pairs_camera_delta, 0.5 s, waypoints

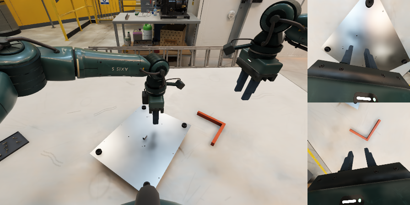R 283 -33 454, 0 76 65, -5 -65 76, 34. L 6 55 543, 0 76 65, 4 65 -76, 35. Base. Camera 502, 0 -76 -65

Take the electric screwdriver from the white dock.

R: position x=+0 y=+0 z=+0 | L: position x=+0 y=+0 z=+0 rotation rx=+0.0 ry=-0.1 rz=+0.1 | base forward=+1 left=+74 turn_left=-0.1
